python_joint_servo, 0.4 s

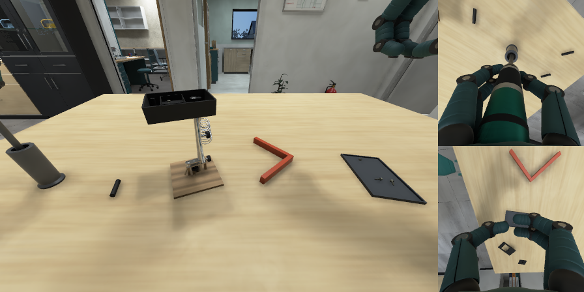R joints 73 68 -38 113 93 -109 60, 425 -254 257, -1 -2 -100, 100 -1 -1, 6, tips 0 -12 129, 12 11 131, -12 11 131. L joints 76 92 -63 103 100 -84 -30, 439 407 209, 1 -2 -100, -50 86 -2, 17, tips 0 18 145, 12 -19 147, -12 -14 146. Torso joints 467. Base. Head 0 35. Camera 196 0 273, 82 0 -58, 0 -100 0
right.servo_j([1.267, 1.185, -0.661, 1.967, 1.617, -1.910, 1.043])
right.gripper.move(0.006)
right.move_thumb(0.000, -0.012, 0.129)
right.move_index(0.012, 0.011, 0.131)
right.move_middle(-0.012, 0.011, 0.131)
left.servo_j([1.326, 1.612, -1.104, 1.801, 1.737, -1.458, -0.525])
left.gripper.move(0.017)
left.move_thumb(0.000, 0.018, 0.145)
left.move_index(0.012, -0.019, 0.147)
left.move_middle(-0.012, -0.014, 0.146)
torso.move(0.467)
base.move(0.000, 0.000, 0.000)
head.move(0.001, 0.613)

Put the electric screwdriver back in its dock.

right.servo_j([1.266, 1.185, -0.660, 1.968, 1.617, -1.909, 1.043])
right.move_middle(-0.012, 0.012, 0.131)
left.servo_j([1.240, 1.576, -1.133, 1.802, 1.674, -1.356, -0.516])
left.gripper.move(0.002)
left.move_thumb(0.000, -0.008, 0.131)
left.move_index(0.012, 0.007, 0.135)
left.move_middle(-0.012, 0.002, 0.139)
